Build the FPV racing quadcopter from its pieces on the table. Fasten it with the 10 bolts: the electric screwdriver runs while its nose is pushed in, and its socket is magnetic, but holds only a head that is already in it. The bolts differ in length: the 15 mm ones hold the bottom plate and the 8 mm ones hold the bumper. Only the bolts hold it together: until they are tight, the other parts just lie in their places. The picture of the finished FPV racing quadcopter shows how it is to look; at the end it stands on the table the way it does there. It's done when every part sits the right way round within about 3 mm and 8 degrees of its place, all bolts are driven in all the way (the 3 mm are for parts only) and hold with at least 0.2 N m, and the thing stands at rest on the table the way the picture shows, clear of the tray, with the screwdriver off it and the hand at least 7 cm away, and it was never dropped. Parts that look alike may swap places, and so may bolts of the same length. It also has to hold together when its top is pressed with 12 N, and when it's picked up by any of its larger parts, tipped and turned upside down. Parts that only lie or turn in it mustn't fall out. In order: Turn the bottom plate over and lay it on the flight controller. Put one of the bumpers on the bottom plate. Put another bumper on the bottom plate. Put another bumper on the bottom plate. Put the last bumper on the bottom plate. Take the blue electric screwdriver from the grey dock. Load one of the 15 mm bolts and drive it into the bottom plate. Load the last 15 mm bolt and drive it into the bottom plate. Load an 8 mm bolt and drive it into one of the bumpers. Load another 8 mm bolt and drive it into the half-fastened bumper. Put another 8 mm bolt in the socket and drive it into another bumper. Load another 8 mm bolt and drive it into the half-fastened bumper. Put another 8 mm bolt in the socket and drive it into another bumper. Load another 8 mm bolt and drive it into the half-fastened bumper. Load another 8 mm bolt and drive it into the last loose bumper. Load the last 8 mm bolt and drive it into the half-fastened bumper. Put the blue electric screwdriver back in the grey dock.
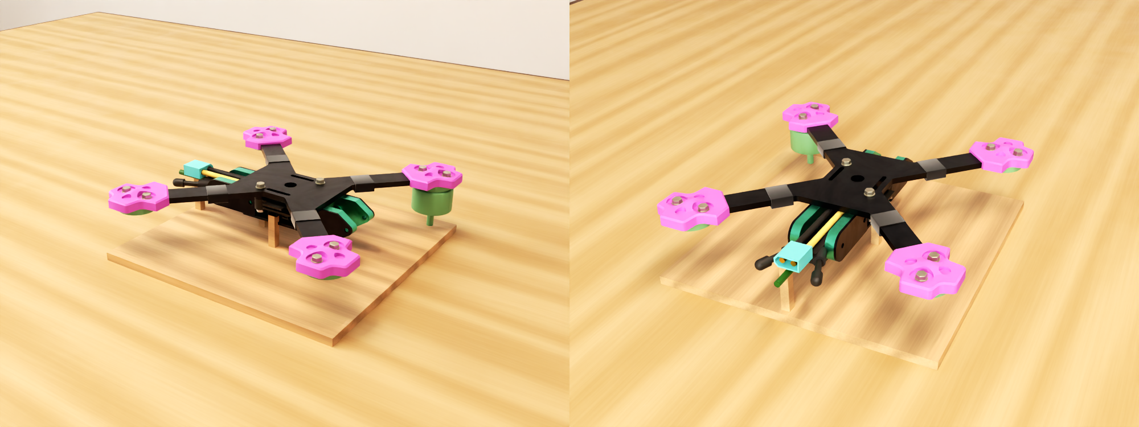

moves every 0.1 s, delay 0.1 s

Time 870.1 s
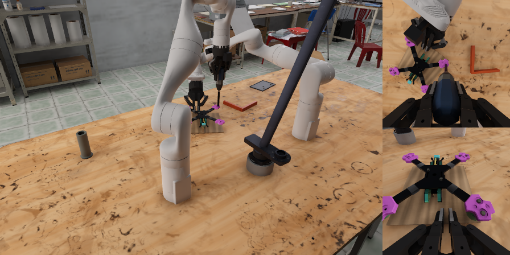C532 R503673557501564423400499498009e575598604 L530629557500600500579500562034e506528485

L500506500
hold
hold
L500506500
hold
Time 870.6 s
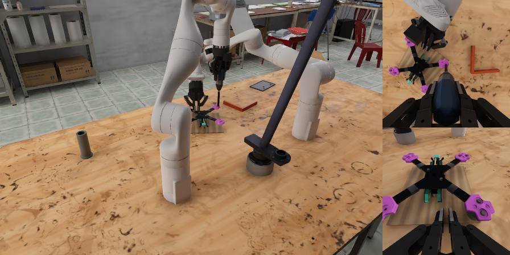C532 R503673557501564423400499498009e575598604 L530629557500600500579500562034e506528485

hold
hold
hold
hold
hold
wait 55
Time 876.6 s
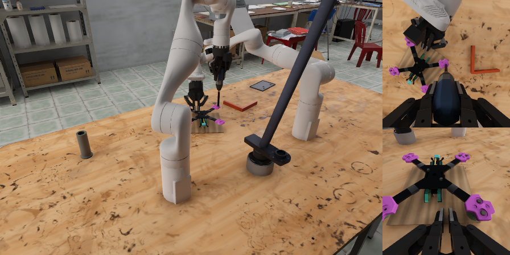C532 R503673557501564423400499498009e575598604 L530629557500600500579500562034e506528486

hold
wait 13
L500504500
L500503500
L500501500
L500499500
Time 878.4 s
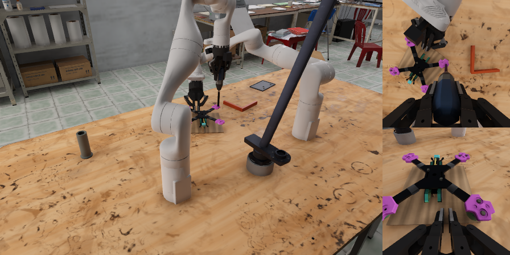C532 R503673557501564423400499498009e575598604 L530629557500600500579500562034e506528486

L500496500
L500492499
R500501501 L500486500
R500500501 L500481500
R500496503 L499485501
